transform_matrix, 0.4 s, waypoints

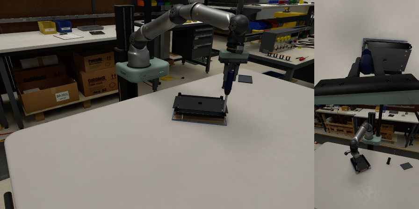R 737 35 233, 0 -1 -100, -62 -79 1, 29. Base. Camera 1289 -777 576, -71 53 -46, 60 80 1
matrix: 0.786 -0.618 -0.001 0.737 -0.618 -0.786 -0.005 0.035 0.002 0.005 -1.000 0.233; gripper: 0.029
base: 0.000 0.000 0.000

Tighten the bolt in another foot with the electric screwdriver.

matrix: 0.786 -0.618 0.000 0.737 -0.618 -0.786 -0.006 0.035 0.003 0.005 -1.000 0.229; gripper: 0.000
